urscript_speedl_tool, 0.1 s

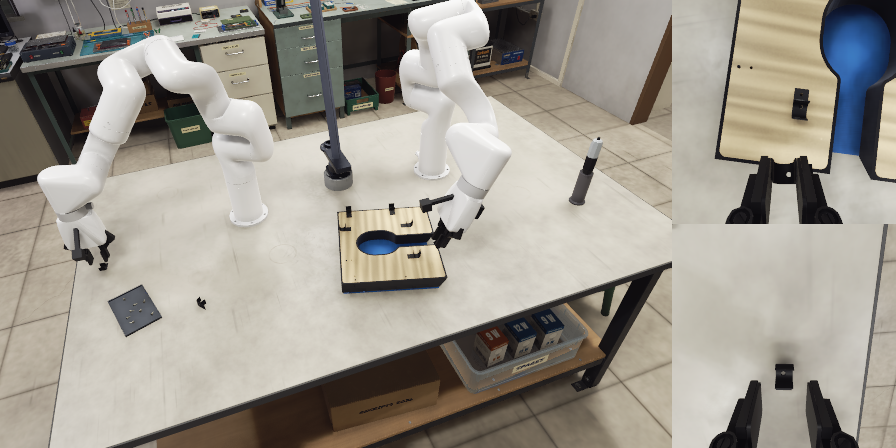R -732 863 946, 0 100 0, -97 0 -25, 34. L 233 807 900, -38 92 -6, -16 0 99, 19. Camera 923, -4 64 77, 100 6 0

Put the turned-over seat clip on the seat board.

speedl(in_tool([0.001, -0.001, 0.000, 0.00, 0.00, 0.00]), a=5) # right
rq_move(157) # right
speedl(in_tool([0.084, -0.074, 0.077, -0.11, 0.69, 0.16]), a=5) # left
rq_move(228) # left
